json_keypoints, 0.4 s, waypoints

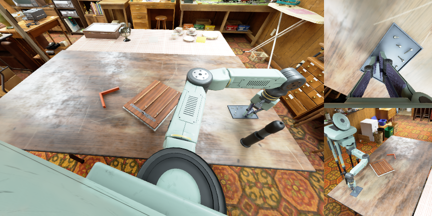R 716 -341 780, 0 0 -100, 59 81 0, 6. Base. Head 19 53. Camera 226 24 1303, 56 19 -80, 32 -95 0
{"arm": {"points": [715.5, -340.7, 899.9, 708.1, -351.3, 779.9, 723.6, -330.2, 779.9]}, "base": [0.0, 0.0, 0.000], "head": [0.326, 0.932]}

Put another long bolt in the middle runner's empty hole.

{"arm": {"points": [716.2, -339.5, 906.9, 709.0, -349.6, 786.9, 724.0, -329.3, 786.9]}}
